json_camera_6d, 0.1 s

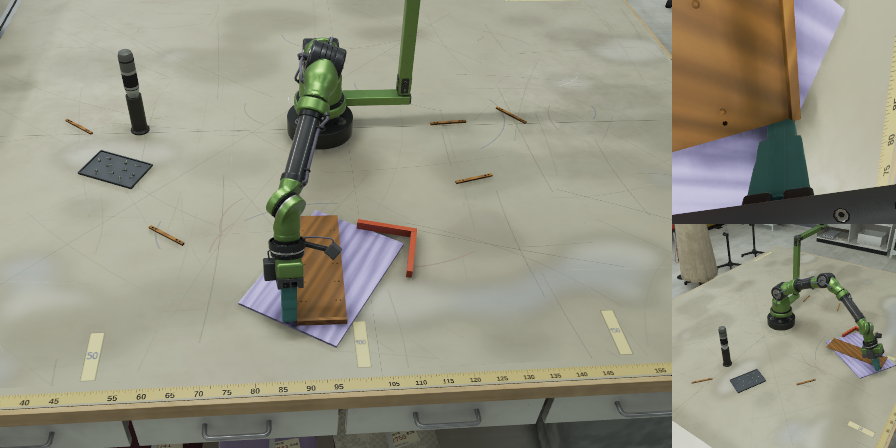R -90 174 1358, 1 95 31, 16 31 -94, 0. Camera 1079, 2 -73 -68
{"arm": {"position": [-0.090, 0.174, 1.358], "rotation": [0.987, -0.059, 0.150, 0.161, 0.308, -0.938], "gripper": 0.000}}

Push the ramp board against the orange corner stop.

{"arm": {"position": [-0.059, 0.178, 1.355], "rotation": [0.981, -0.128, 0.146, 0.179, 0.299, -0.937], "gripper": 0.000}}
